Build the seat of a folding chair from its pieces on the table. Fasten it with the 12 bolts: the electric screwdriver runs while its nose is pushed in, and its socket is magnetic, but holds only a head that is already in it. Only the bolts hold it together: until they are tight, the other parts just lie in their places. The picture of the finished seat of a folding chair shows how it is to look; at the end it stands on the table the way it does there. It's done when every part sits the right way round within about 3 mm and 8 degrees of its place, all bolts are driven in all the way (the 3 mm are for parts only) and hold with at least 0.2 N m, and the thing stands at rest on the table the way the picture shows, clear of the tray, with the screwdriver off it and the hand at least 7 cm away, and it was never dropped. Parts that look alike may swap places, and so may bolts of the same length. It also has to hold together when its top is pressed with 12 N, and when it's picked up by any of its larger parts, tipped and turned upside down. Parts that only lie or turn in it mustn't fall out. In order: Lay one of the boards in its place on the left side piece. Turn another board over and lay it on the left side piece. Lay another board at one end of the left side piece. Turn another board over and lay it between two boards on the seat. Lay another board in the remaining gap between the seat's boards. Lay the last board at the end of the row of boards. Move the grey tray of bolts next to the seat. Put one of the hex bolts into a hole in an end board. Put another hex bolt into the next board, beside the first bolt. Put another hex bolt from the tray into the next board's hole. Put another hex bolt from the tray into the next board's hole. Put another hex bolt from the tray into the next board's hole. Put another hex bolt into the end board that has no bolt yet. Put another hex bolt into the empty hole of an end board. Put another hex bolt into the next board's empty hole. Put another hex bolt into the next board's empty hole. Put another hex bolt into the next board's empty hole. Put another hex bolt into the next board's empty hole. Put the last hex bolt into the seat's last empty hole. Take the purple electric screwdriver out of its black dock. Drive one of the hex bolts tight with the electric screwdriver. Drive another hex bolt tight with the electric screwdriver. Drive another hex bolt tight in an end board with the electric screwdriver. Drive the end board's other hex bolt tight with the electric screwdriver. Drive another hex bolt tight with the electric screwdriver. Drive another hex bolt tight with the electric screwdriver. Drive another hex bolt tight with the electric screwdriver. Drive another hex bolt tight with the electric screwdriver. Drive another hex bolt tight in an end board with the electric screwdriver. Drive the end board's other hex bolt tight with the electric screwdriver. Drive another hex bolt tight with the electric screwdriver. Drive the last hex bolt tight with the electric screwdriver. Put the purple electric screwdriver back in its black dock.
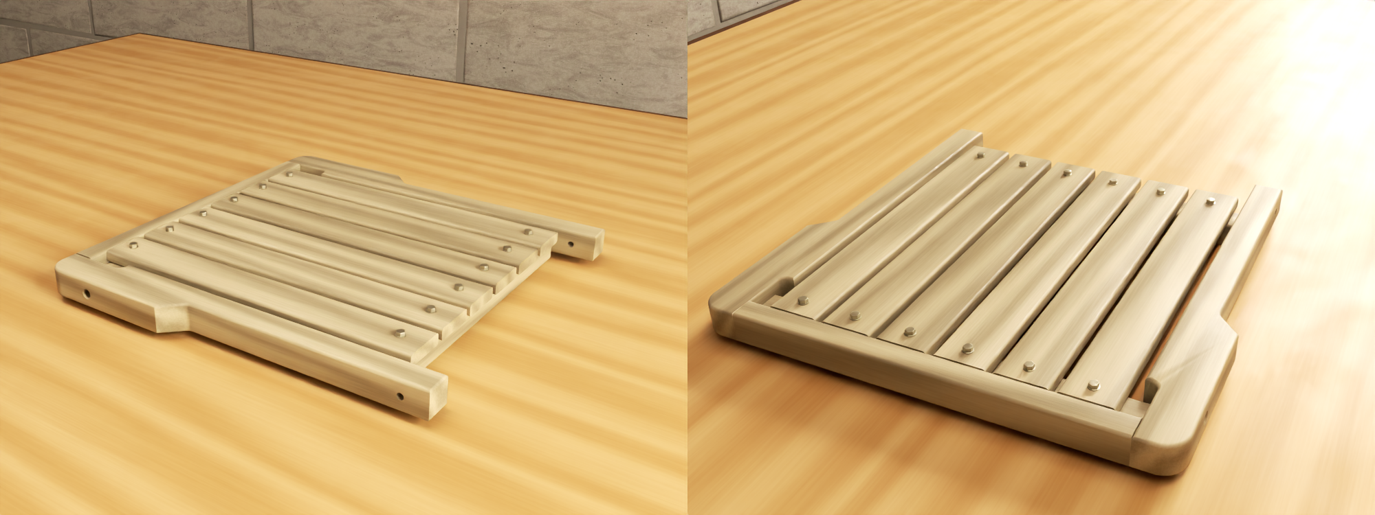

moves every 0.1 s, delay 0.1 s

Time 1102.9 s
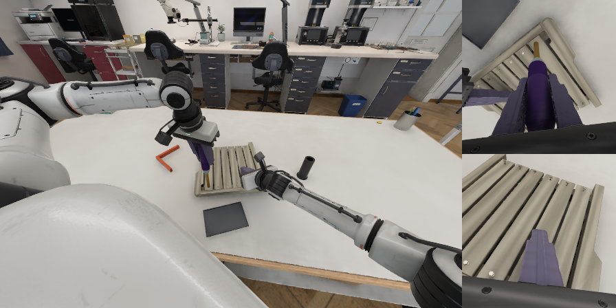C542 R513627364469557576593501537000e573563255 L478595345511597521408502540030e398534319 E538542

L499506501
hold
hold
hold
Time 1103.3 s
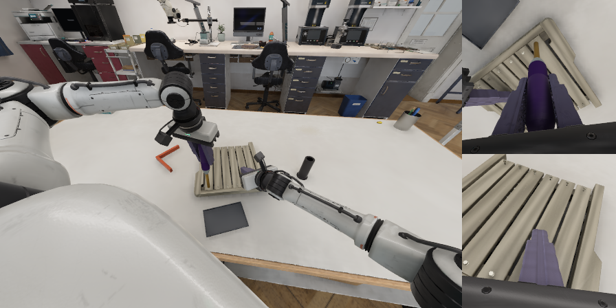C542 R513627364469557576593501537000e573563255 L478595345511597521408502540030e398534319 E538542

hold
L499506501
hold
hold
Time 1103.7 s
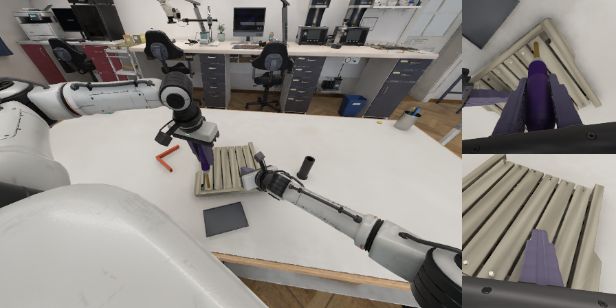C542 R513627364469557576593501537000e573563255 L478595345511597521408502540030e398534319 E538542

L500506501
hold
hold
L499506501
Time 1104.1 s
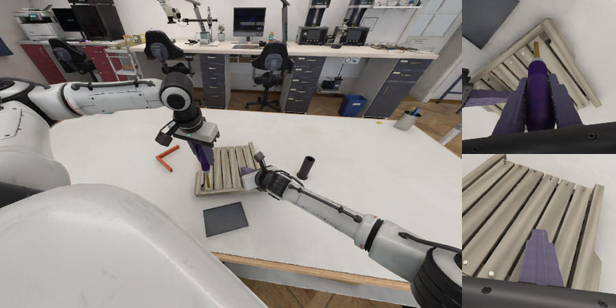C542 R513627364469557576593501537000e573563255 L478595345511597521408502540030e398534319 E538542

hold
hold
hold
hold
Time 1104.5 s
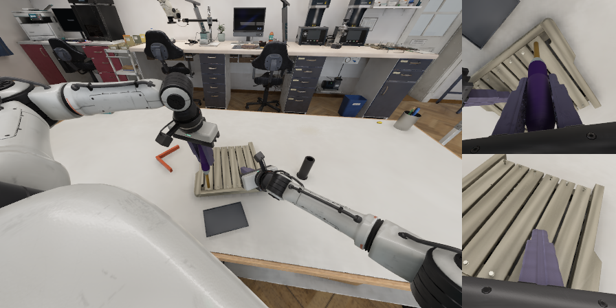C542 R513627364469557576593501537000e573563255 L478595345511597521408502539030e398534319 E538542

hold
hold
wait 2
R503509500
hold
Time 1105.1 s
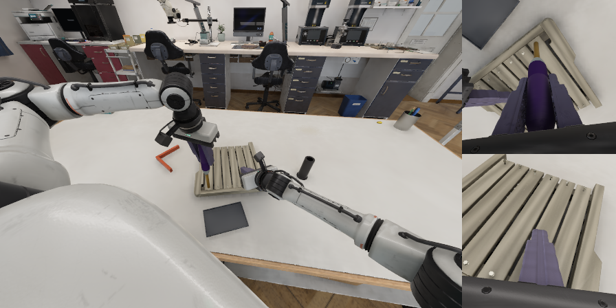C542 R513627364469557576593501537000e573563255 L478595345511597521408502540030e398534319 E538542

hold
hold
hold
L499502501
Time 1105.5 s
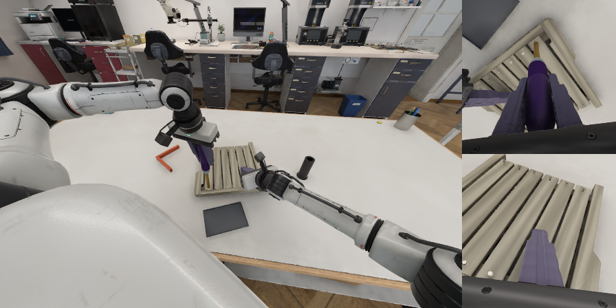C542 R514627364469556576593501537000e573563255 L478595345511597521408502540030e398534319 E538542

L499497500
L500496500
L500496500
L500493501
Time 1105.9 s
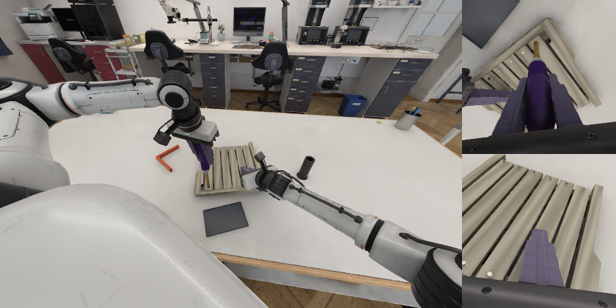C542 R514627364469556576593501537000e573563254 L478594345511597521408502540030e398534318 E538542

L500491501
L500489503
L500486508e501493501
L499489519
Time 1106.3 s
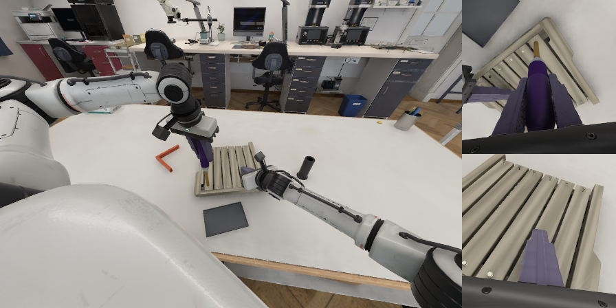C542 R514627364469557576593501537000e573563254 L478590345511597520408502540030e398533319 E538542

L498495531
L497499538
L497499541
R501508498 L497499542
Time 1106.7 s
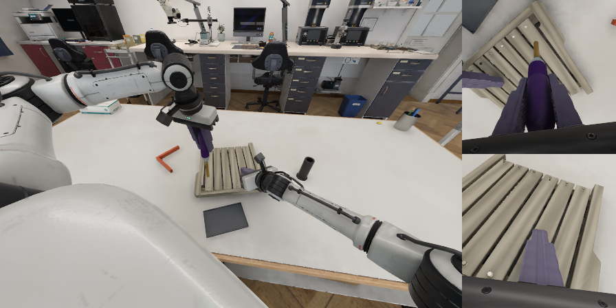C542 R514628364469556576593501537000e573564254 L477589357511597520408502540030e400532320 E538542

L497500542
L498499541e512492508
L497499541
L498498542
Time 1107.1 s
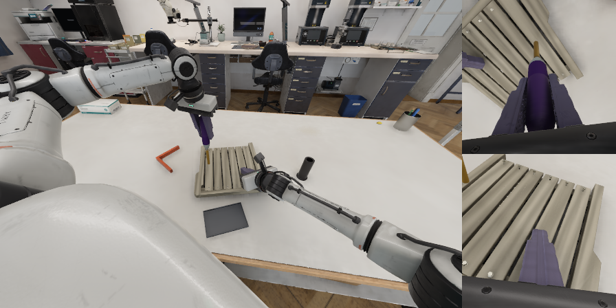C542 R514628364469557576593501537000e573564254 L476589375511598519408502540030e405530324 E538542

L498500541
R502508499 L498499539
L497499536
L497499531e517494507
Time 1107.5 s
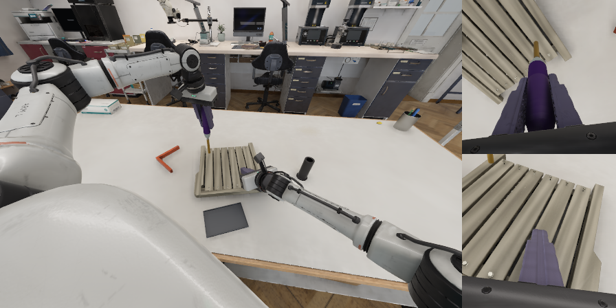C542 R513628364469557576593501537000e573564254 L475588393511597520408502540030e413528329 E538542

L498500523
L499498515
L500499510
R502507498 L500500507
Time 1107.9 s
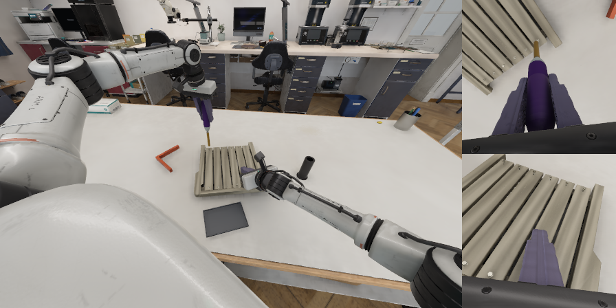C542 R513627364469557576593501537000e573563254 L473587403511597520408502540030e419525331 E538542

L500500505
hold
hold
hold
